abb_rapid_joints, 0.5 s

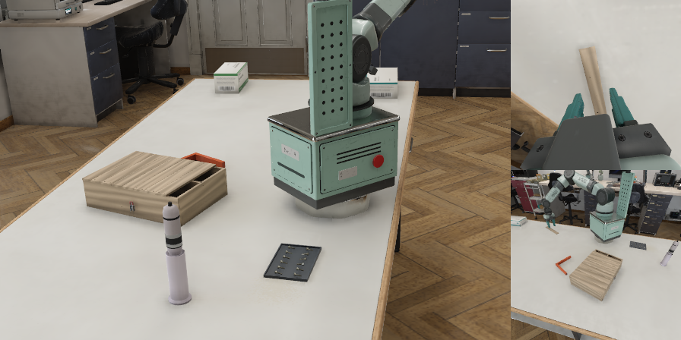R joints 69 69 44 87 -59 50 -109, 409 -388 65, 0 0 -100, 96 29 0, 50. Camera -1368 1002 772, 81 -46 -37, -51 -86 -5
MoveAbsJ [68.7,69.4,44.2,86.8,-58.6,49.6,-109.1], vmax, fine, tool0;
g_MoveTo 49.7;

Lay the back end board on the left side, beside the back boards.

MoveAbsJ [69.4,70.2,43.9,84.4,-58.4,49.9,-111.1], vmax, fine, tool0;
